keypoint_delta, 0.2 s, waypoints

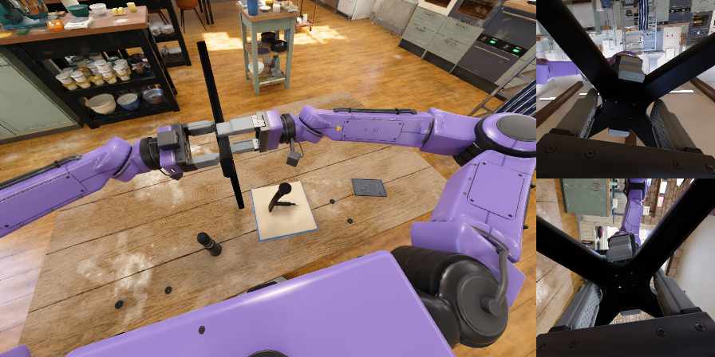R -94 286 297, -96 0 -27, 7 -97 -25, 70. L -106 286 295, 96 0 27, -26 -25 93, 71. Base. Camera 754, 0 83 56, 100 0 0

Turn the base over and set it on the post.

R500500500501490497499509503 L500500499495495516504505485 B500500500
